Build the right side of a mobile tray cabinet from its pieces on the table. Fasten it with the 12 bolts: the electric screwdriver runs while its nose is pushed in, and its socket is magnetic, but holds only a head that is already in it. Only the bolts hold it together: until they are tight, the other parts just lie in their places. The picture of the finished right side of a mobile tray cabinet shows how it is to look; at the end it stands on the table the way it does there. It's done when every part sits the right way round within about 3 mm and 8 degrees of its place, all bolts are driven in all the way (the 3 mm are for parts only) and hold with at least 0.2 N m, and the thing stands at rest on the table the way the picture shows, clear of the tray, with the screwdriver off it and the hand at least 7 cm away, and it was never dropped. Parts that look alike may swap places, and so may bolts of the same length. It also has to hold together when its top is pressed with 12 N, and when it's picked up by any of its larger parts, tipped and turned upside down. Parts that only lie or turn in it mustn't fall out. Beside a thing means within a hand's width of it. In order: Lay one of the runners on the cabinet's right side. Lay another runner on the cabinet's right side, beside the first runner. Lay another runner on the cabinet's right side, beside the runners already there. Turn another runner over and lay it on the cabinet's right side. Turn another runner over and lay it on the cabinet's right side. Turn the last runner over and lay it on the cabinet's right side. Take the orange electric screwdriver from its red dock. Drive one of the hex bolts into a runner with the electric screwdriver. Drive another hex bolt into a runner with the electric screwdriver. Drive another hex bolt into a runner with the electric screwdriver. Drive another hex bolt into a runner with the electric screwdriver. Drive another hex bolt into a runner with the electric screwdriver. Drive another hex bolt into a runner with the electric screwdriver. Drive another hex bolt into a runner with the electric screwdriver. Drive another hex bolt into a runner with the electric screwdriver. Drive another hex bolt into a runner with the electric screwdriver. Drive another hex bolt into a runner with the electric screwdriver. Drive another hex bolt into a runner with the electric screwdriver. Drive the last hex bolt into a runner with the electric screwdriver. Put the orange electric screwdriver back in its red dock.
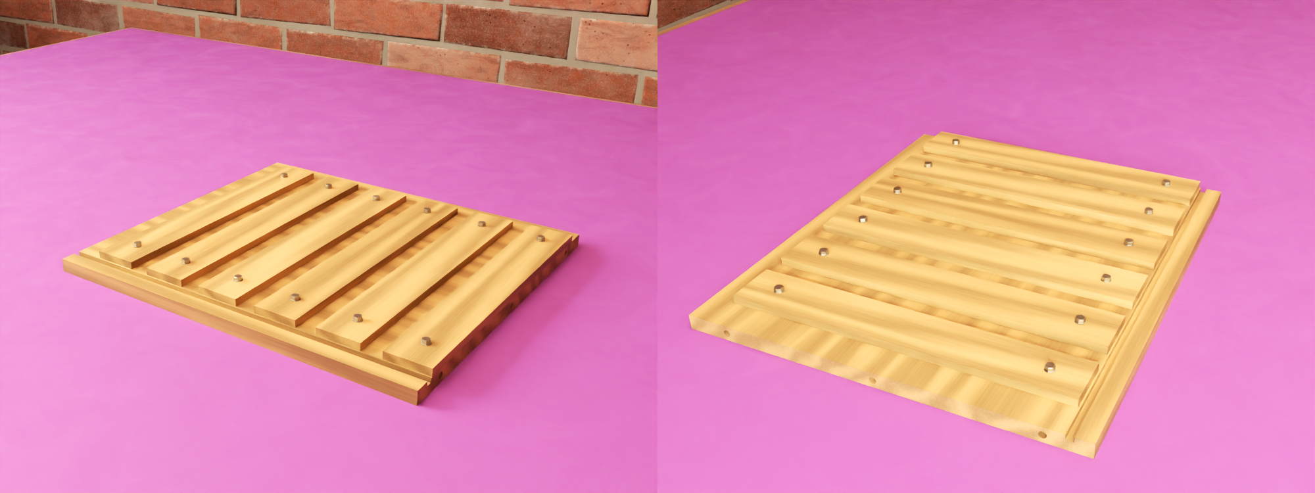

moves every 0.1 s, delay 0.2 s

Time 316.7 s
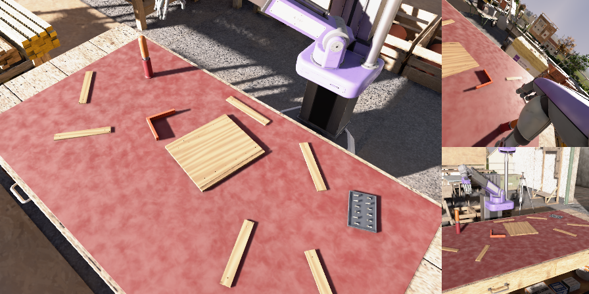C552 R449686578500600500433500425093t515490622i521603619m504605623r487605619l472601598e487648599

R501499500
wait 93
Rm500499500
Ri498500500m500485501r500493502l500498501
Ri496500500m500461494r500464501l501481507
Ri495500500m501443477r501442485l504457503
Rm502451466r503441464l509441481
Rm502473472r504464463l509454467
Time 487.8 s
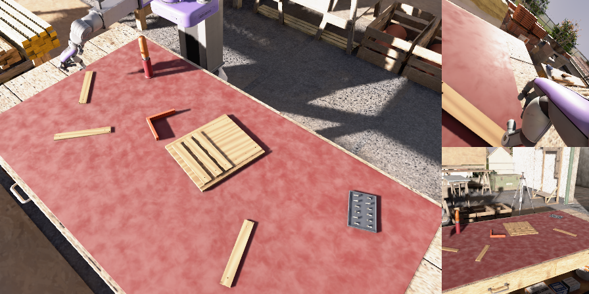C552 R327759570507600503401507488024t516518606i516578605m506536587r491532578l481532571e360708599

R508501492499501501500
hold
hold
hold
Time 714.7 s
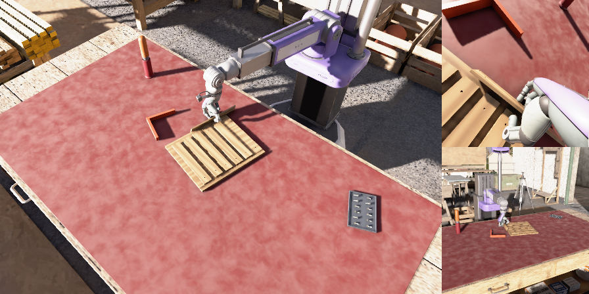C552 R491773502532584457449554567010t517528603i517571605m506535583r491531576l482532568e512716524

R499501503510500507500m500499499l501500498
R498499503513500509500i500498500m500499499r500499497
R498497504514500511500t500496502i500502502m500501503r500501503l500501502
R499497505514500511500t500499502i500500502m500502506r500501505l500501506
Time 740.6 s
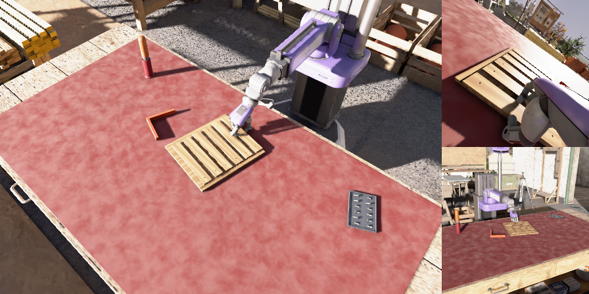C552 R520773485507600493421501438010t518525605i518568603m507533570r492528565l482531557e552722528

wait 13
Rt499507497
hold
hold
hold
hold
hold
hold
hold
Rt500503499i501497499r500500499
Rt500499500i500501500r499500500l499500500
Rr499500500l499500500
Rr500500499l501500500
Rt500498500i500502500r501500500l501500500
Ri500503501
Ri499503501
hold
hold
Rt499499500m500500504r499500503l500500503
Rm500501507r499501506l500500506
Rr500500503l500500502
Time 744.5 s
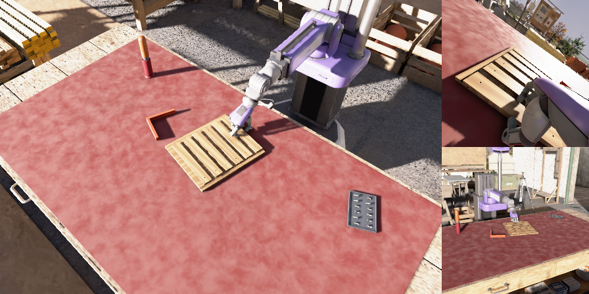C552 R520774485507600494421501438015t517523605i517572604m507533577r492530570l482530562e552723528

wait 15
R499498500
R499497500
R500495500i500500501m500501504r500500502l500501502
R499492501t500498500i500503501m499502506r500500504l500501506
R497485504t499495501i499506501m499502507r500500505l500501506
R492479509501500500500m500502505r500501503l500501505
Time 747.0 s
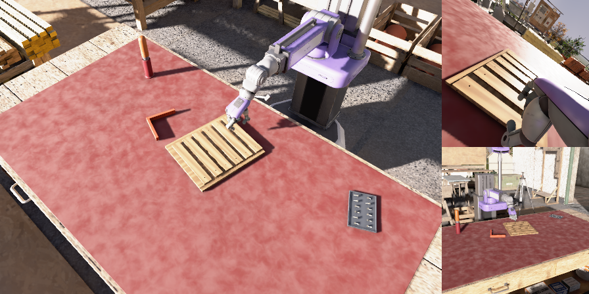C552 R514763491505600496421502439024t516518606i516578605m506536586r492531577l482532569e547714532

R474481526504501501500
R479484522504501501500
R485488516
R491493511
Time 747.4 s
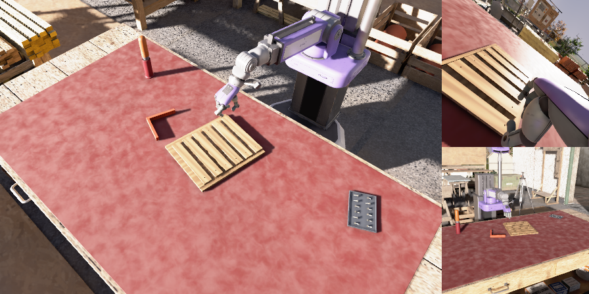C552 R504757500504600500420503440024t516518606i516578605m506536586r492531578l482532570e541709537

hold
hold
hold
hold
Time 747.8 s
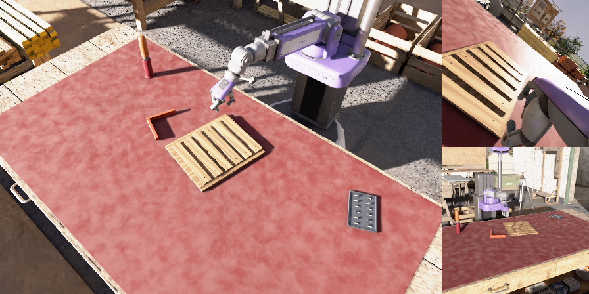C552 R501754504503600502420504440024t516518606i516578605m506537586r492531578l482532570e538706540

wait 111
Rt501498504i500504506m500502506r499500502
Rt503490510i501513512m498515522r499503515l500501504
Rt499481514i502520513m498536533r496527537l496514525
Rt498477511i504518507m498553528r496553540l491541534
Rt499484505i504508502m500545514r497564523l491559523
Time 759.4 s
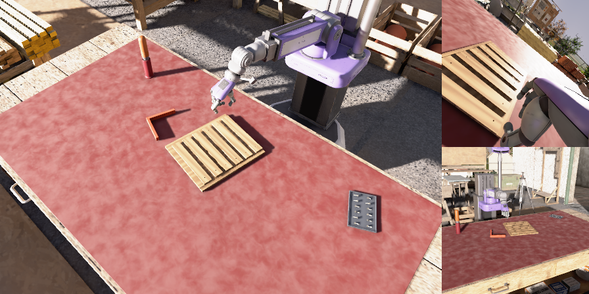C552 R501754504503600502420504440050t518507617i517592618m504552609r490537597l481535580e538706539

Rt501492501i503505499m500527503r500546505l493548505
Rt501496500m500517499r501524497l499525495
Rt499498500r500509498l500513494
Rt498499500
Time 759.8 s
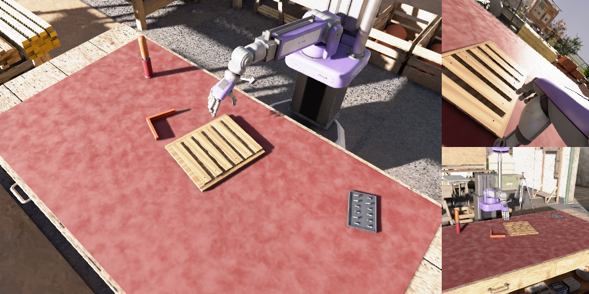C552 R501754504503600502420504440093t517492622i521602619m504597624r487600621l471592603e538706539

hold
hold
R500499501t500502500i500498501m500498500r500499500l500499501
R498498502501500501500t500505500i500495502m500494500r500495500l500496502
R495496505502500502500t500508500i500493502m500491500r500492500l500494503
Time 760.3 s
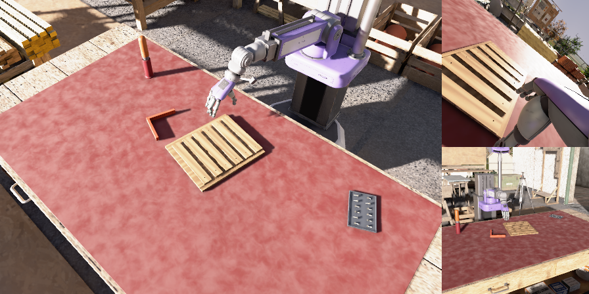C552 R501754504503600502420504440093t515490622i521604619m504605623r487605620l472601599e538706539

R488494511504500506500t500510500i500491502m500490500r500490499l500493504
R480493518507501509500t500511500i500491502m500489500r500490499
R472492524510501512500t500510500i500493502m500494500r500491500l501494502
R466490529512501514500t500503500i500494501m500495500r500496500l501497501
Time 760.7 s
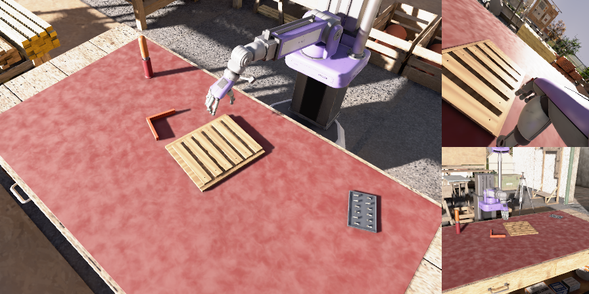C552 R499753506500600505420503440082t515498622i521596621m504596623r487597620l472595602e537705540

R462488532514500515500t500502500r500497500l500498501
R461488532515500516500l500501500
R460488532516500515500t500499500l500499500
R460488533516499515500t500503500i500497500m500498500l500498501
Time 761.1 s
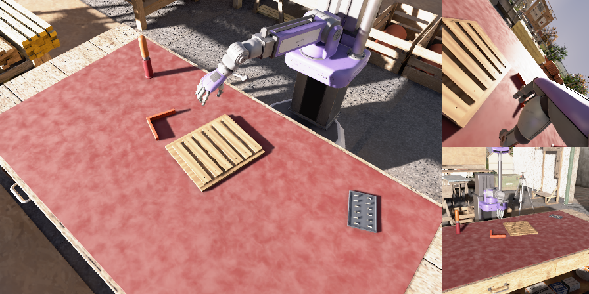C552 R485749517482597519420497441066t515506622i521587623m504588623r487588619l472590604e534704542

R461488534516499514500t500501500i500501500m500499500
R462488533517499513500i500501500
R461488533518499513500
R460489533518499512500
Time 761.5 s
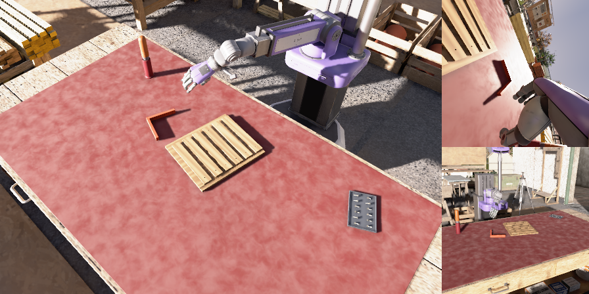C552 R467744532463584540421494439063t515508622i521586623m504587623r487588619l472588604e525705546

R460490533518498512500
R460491532519498511500
R461492532519498510500
R461492532519498510500
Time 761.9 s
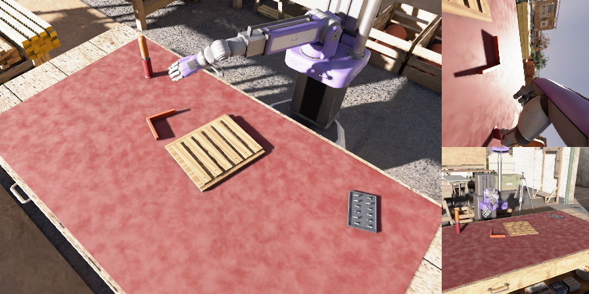C552 R453739543451568555423496437064t515508622i521587623m504587623r487588619l472588605e518706548

R461492532519498509500
R460492531520498508500
R461493530520498507500
R463493530520498507500
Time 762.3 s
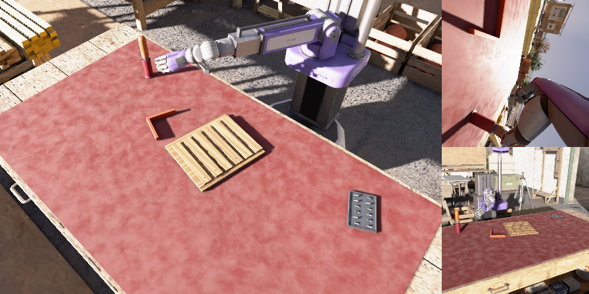C552 R435735557442542569425504434064t515508622i521587623m504587623r487588619l472588605e505711553

R469494527518498506500
R475494523515498505500
R482495516511498503500
R488496510507499502500
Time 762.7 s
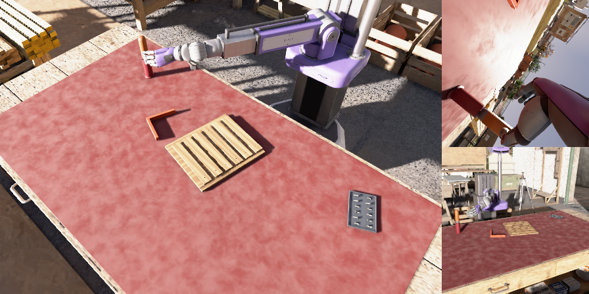C552 R422732567438521575425513435064t515508622i521587623m504587623r487588619l472588605e496715557

R494497505
hold
hold
hold
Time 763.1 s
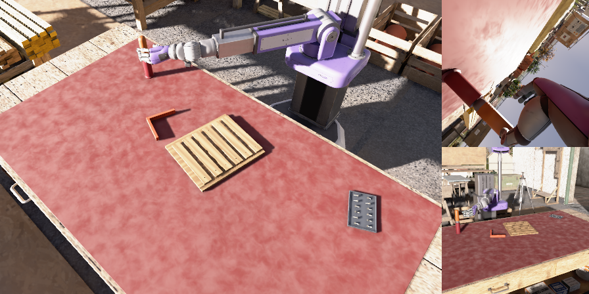C552 R416730571436511576426518435064t515508622i521587623m504587623r487588619l472588605e492716560

R501500500
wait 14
R499500503
R497501506
R493504512
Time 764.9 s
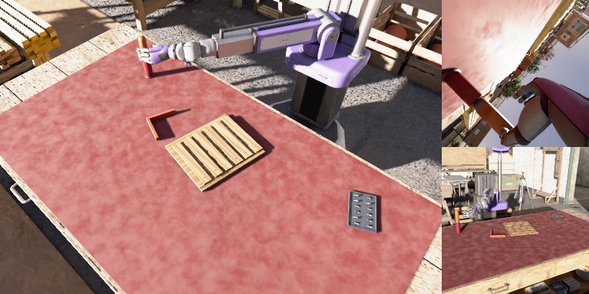C552 R416730572436511576426518435064t515508622i521587623m504587623r487588619l472588605e492717560

R489507518
R484510525
R480511531
R478511534
